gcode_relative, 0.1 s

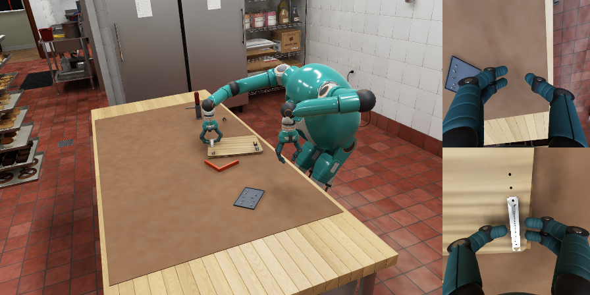R 605 -150 783, 0 0 -100, 96 -29 0, 25, tips 0 -22 129, 12 20 130, -12 20 130. L 410 399 893, 0 0 -100, -96 27 0, 29, tips 0 24 145, 12 -22 146, -12 -23 146. Base. Camera 1119 1621 1669, -27 -85 -45, -94 34 -7

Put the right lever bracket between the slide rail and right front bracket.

T1 G91 G1 X0.1 Y0.1 Z9.6 A0.0 B0.0 C0.0 S25.7
